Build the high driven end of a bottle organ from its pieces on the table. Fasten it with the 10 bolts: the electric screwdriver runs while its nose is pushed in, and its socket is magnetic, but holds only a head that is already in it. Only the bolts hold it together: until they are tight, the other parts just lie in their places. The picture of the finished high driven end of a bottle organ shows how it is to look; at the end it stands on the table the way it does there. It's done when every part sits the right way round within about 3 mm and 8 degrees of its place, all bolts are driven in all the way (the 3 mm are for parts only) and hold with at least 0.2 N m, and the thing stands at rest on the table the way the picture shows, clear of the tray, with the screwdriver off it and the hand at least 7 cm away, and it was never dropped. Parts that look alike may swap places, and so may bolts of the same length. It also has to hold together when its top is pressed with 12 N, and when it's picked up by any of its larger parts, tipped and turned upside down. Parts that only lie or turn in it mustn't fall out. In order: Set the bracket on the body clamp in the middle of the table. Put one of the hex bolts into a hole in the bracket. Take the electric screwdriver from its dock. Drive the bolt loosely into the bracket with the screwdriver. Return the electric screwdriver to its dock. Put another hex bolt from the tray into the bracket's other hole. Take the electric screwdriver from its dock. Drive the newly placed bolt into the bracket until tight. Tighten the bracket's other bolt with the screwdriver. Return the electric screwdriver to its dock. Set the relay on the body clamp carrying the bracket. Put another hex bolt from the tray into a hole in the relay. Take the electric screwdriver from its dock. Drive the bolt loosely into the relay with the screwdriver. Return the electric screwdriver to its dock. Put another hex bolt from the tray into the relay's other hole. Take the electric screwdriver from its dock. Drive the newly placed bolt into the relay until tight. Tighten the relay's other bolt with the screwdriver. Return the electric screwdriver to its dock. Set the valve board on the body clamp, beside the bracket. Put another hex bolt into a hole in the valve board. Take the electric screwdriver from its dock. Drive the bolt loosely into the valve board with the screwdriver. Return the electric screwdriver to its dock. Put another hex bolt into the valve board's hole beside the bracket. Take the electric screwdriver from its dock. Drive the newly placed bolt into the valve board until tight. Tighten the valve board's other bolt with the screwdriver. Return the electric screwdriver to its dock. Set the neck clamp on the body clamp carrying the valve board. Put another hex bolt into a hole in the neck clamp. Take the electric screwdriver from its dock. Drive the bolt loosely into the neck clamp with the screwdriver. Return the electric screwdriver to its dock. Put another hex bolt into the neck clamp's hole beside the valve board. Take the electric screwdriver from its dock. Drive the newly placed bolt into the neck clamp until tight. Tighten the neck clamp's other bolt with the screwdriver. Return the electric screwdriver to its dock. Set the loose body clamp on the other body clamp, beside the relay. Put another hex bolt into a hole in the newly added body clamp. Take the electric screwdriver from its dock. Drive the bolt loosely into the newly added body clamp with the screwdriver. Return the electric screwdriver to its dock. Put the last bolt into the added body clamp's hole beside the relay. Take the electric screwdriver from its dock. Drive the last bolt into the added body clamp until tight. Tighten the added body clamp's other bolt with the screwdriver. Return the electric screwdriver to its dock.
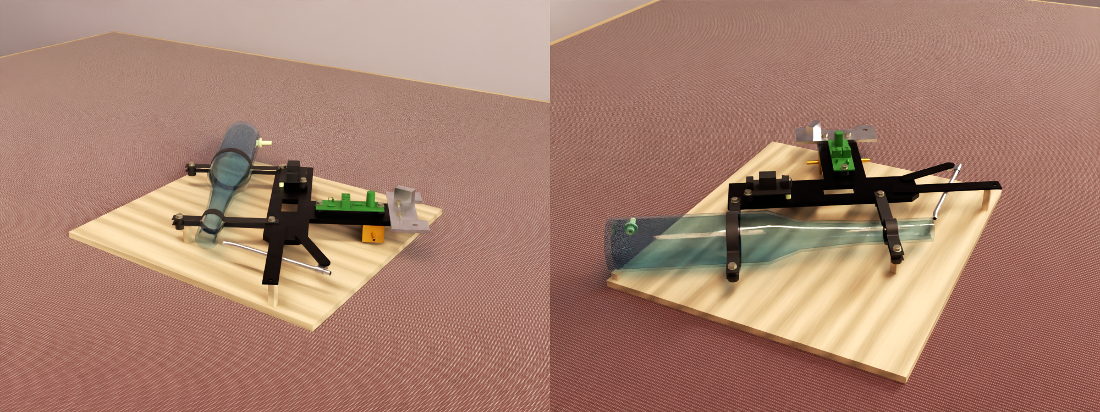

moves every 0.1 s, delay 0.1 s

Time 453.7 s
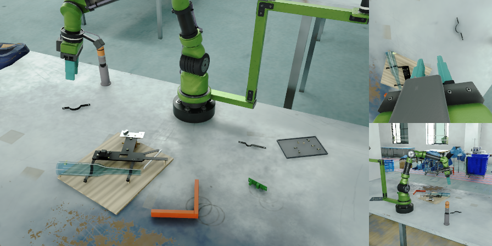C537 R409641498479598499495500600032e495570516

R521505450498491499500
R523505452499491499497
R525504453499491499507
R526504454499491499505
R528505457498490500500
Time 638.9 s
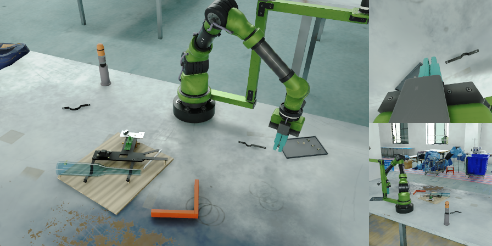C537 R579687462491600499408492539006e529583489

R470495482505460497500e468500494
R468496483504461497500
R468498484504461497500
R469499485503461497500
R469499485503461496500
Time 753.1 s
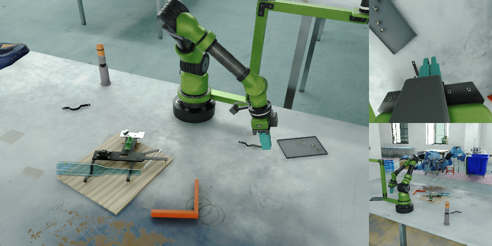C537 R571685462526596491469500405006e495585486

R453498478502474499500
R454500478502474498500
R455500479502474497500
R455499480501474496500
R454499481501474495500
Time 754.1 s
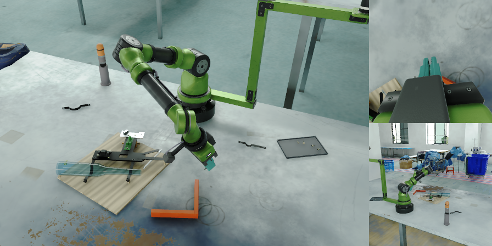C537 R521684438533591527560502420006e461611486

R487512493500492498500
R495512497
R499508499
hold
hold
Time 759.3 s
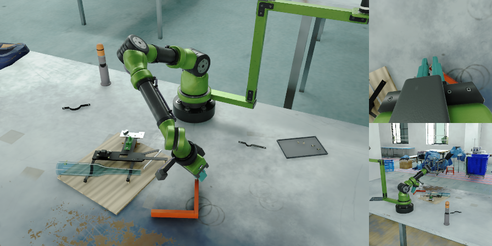C537 R516692435532590531568500427012e465610482

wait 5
R500500500499500501500
R500500500496500504500
R500501500493500507500
R500501501491500510500
R500501500489500513500
R500501500488500514500
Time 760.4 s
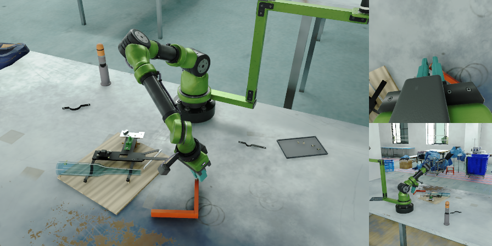C537 R516692435526594524568500427012e467605484

R500502500487499514500
R500502500487499514500
R500501500487500514500
R500501500487500514500
R500502500488500514500
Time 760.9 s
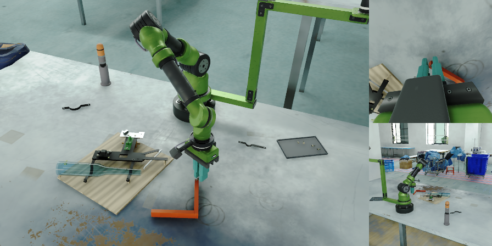C537 R516693435498600498569500427012e477592487

R500502499488500514500
R500501499487500514500
R499501500487500514500
R499502500487500514500
R499502499487500514500
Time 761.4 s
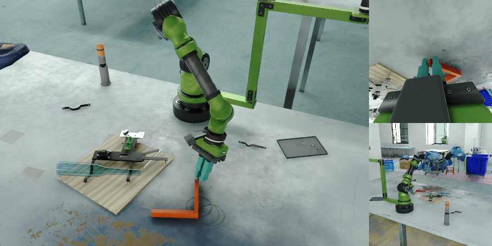C537 R516694435473593475569500428012e492585488

R499501499487500514500
R499501499487501514500
R499501499487501514500
R499502499488500514500
R500502499489500513500
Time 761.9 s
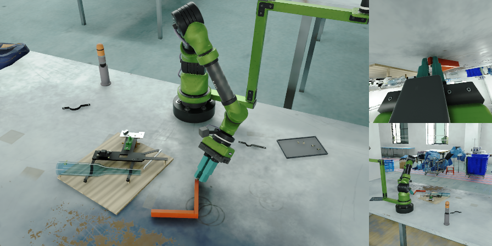C537 R515695435451574454569500427012e507586482

R500501500490500511500
R499500500491500509500
R499501500494500507500
R500501500497500504500
R500500499499500502500
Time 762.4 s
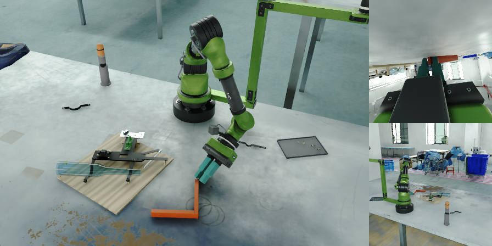C537 R515695434439555443569500428012e519593476

hold
R500500500
hold
Re530491514
hold
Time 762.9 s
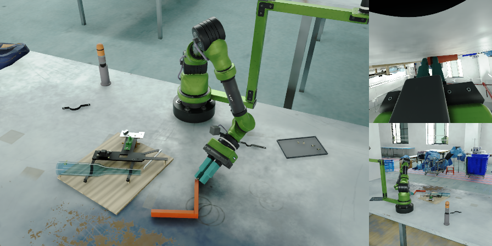C537 R515695434438553442569501427012e520593475

hold
hold
hold
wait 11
R499500499499501500500
hold
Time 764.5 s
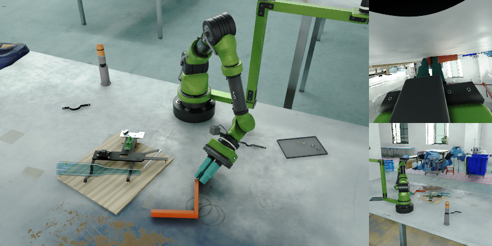C537 R515695434438553442569501427012e527591479

hold
hold
hold
hold
hold
R500500500500500500488
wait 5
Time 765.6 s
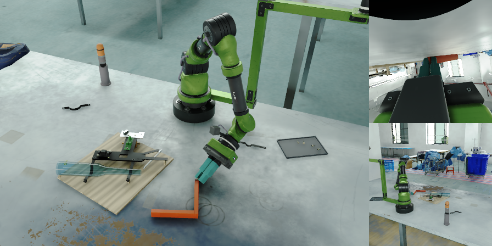C537 R514695434438553442568500427006e527591479

hold
hold
hold
hold
hold
Re511497506
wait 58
R500499500
R500492499
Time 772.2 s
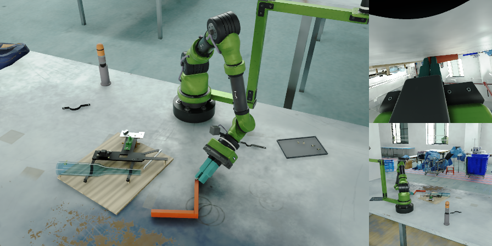C537 R514695434438553442568500427006e530591480

R500484499
R501483500
R501486500
R500492500
hold
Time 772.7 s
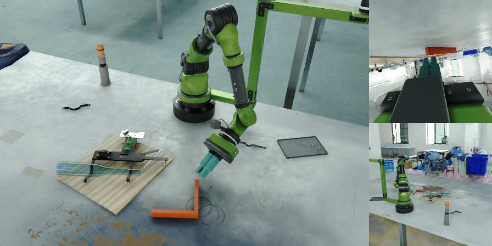C537 R515689434438553442568500427006e528586485

hold
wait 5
R498499501500501500500
R495499501501503499500
R493499502501506499500
R491499502501508499500
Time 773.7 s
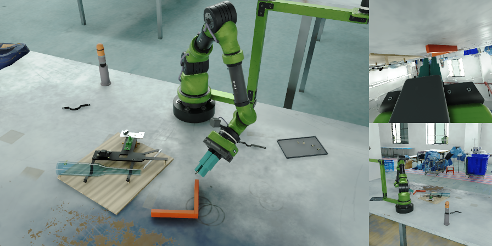C537 R514688434437553444567500426006e528585486

R489499503501509498500
R487498503501511497500
R484498505502514497500
R482497506502516497500
R480497508502519496500
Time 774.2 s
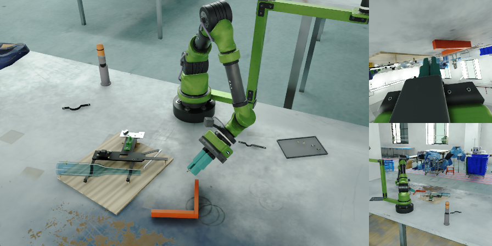C537 R507687436430557458551500414006e524585486

R478497509502522495500
R476497511502525494500
R475496514501529493500
R473496517500534492500
R473496519499539490500
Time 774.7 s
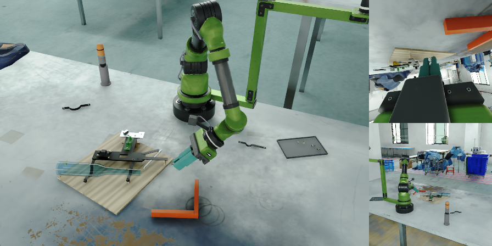C537 R497685440425565488516500401006e517584485

R474497521497543490500
R477497521496544490500e470501501
R480497521494545490500
R482497521492547491500e467498509
R484497520490550493500
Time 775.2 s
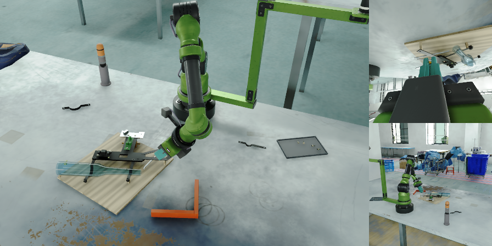C537 R482683452453579539437500423006e503584485

R486497518488552494500e469494520
R487497517487555497500
R487497516486557499500e479488531
R487497515486557502500
R488497513487555505500e495485534
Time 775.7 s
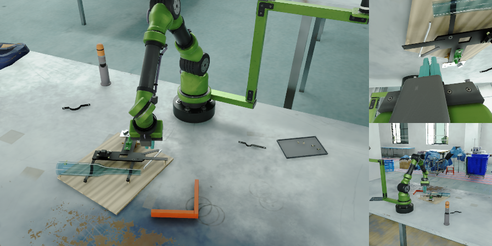C537 R474682461504592540401499511006e488580497

R489497511489552508500
R490497510491549509500
R490497509493545509500e512489523
R490497509496541509500
R491497509498538509500
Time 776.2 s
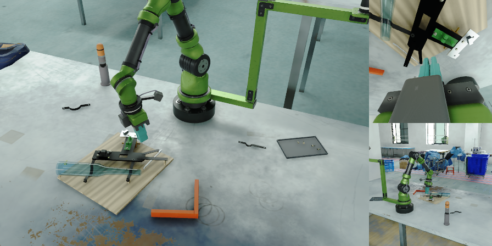C537 R468680467515598509452499587006e490573512

R492498508499535509500
R492498508499532508500
R493497507500530508500
R494497507501528507500
R495497507502527506500
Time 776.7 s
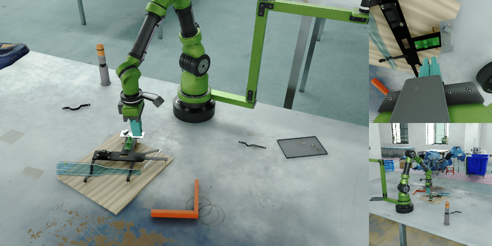C537 R464679471502600501514499599006e497570518

R495497507503526506500
R495497507504525506500
R495497506503524505500e499500501
R495497506503525505500
R496497506504525505500
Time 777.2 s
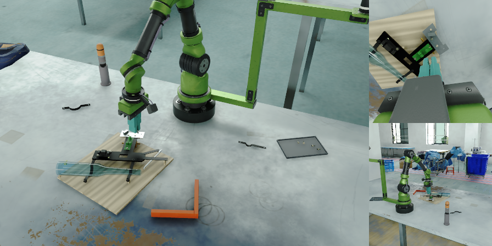C537 R461677475492599508557498582006e499569519

R497497506505525504500
R496497505505525503500
R496496505505525503500
R497496505505525503500
R497496505505525502500
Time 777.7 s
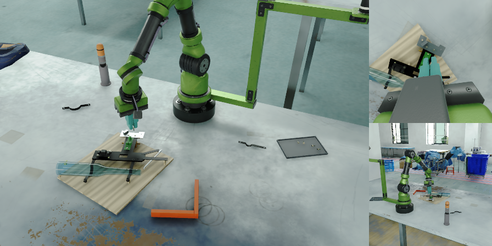C537 R459675478491598520588498547006e498570516

R497495505505524501500
R497495504505523501500
R498496503505521501500
R498497502504517500500e491503496
R498497502503514500500
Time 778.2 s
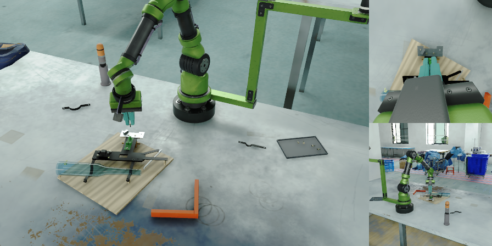C537 R457673480500595531600499505006e495572512

R498498502502510500500
R500499501501506500500
hold
R500500500500501500500
hold
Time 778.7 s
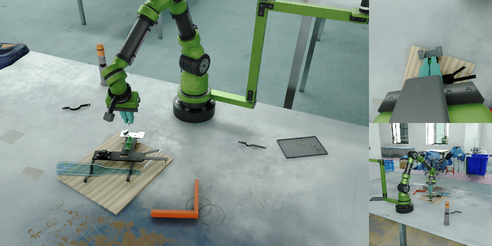C537 R457672481505594534599499488006e493572511

hold
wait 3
R500503500
R500511501
R501518501
R501522500
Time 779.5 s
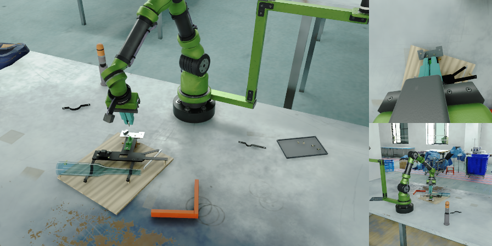C537 R457673481505594534599499488006e492573510

R501521499
R500516499
R500510499
hold
hold
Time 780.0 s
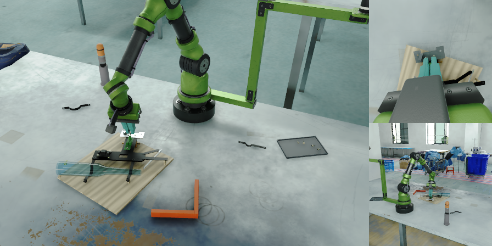C537 R457683481505594534599499488006e489576505

hold
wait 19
R500501501
R499504501
R499507501
hold
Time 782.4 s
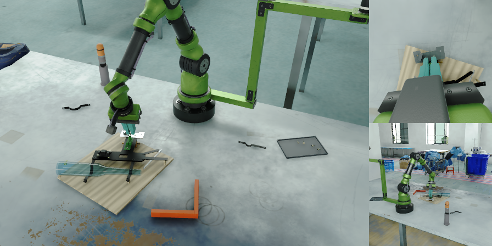C537 R457684481505594534599499488006e489576505

R500502500
hold
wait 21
R500501500
R500502500
R500502500
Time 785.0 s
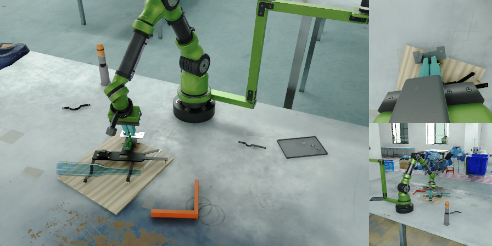C537 R457686481505594534599499488006e488576504

R500502500
hold
R500502501
hold
R500501500
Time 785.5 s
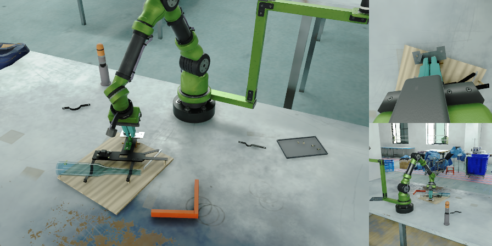C537 R457687481505594534599499488006e488577504

R500501500
R500502500
hold
hold
hold
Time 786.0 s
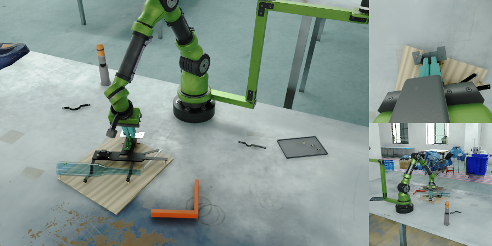C537 R457687481505594534599499488006e487577503

R500501500
hold
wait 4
Re515501486
hold
hold
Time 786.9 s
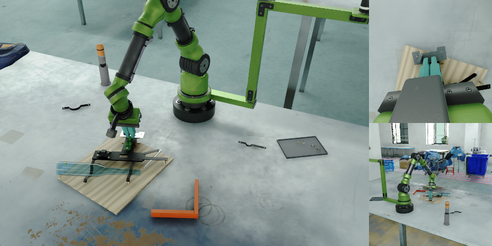C537 R457687481505594534599499488006e490577501

R501501501
R501502501
hold
R500502502
R500502501
R499502501
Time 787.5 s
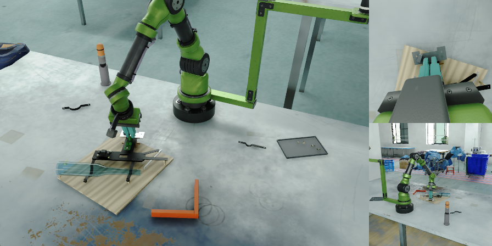C537 R457687481505594534599499488006e491577500

hold
R499502500
hold
R500502499
R500502499500500500500
R501502500
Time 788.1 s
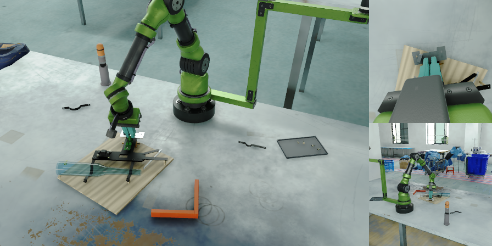C537 R457687481505594534599499488006e491577500

hold
hold
hold
R500502501
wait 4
Re512503488
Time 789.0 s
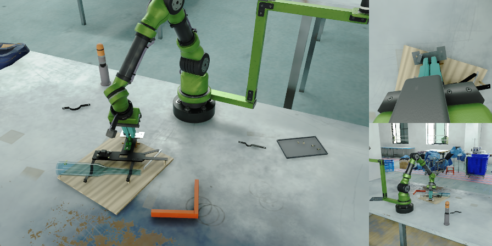C537 R457687481506594534599499488006e491577500

hold
R500502500501499500514
R500501500500500500503
hold
R500500500
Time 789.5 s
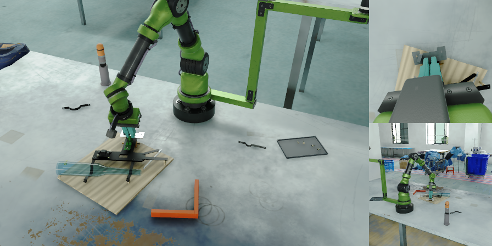C537 R457687481506594534599498488006e494578497

hold
hold
R500500500500500500503
hold
hold
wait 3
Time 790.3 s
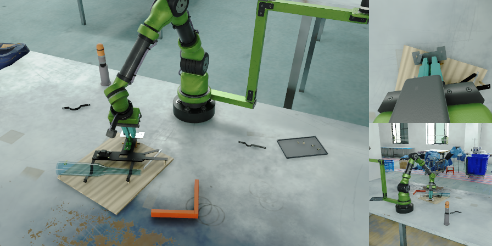C537 R457688481506594534599498488008e494578497

hold
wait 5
Re505501495
hold
hold
hold
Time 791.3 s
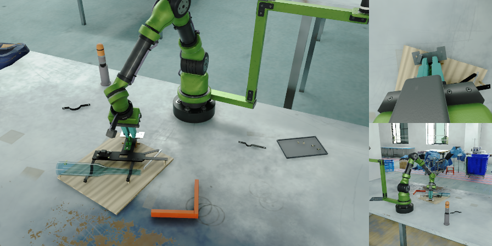C537 R457688481506594534599498488011e496578496

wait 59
R500495501
R499486501
R496479505500498500503
R492474511499495499500
R487471519499492499506
